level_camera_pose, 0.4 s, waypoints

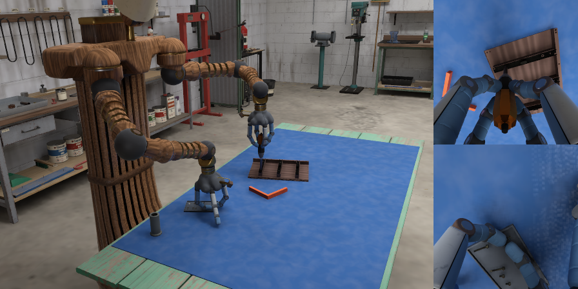R -45 862 1584, 7 100 1, -98 7 -17, 5, tips 0 -12 162, 144 0 160, 0 13 163, -146 0 158. L 208 690 1951, 2 100 -2, -26 2 97, 24, tips 0 21 179, 22 0 178, 0 -23 179, -21 0 178. Base. Camera 866, -1 33 94, 100 3 0
R489716646507600501402507483005t500500500i500500500m500500500r500500500 L552673738502600498474502597024t500500500i500500500m500500500r500500500 B500500500

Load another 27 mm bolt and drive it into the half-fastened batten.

R487717646500600500401500483005i503500497 L552673738501600498474503597010t502474484i469501481m500538475r532500480
